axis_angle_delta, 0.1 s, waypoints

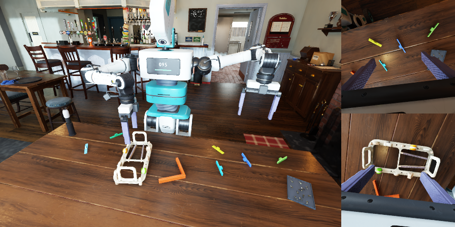R 486 -80 203, -1 1 -100, -99 -15 0, 128. L 314 506 282, -1 -1 -100, 14 99 -1, 128. Base. Camera 1105 233 644, -88 -17 -45, -19 98 1

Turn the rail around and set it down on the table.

right position: 0.0 0.0 0.0; rotation: 0.39 -0.62 0.68 0.8
left position: -0.1 -2.0 -5.0; rotation: -0.11 0.03 -0.99 9.5
base: 0.0 0.0 0.0
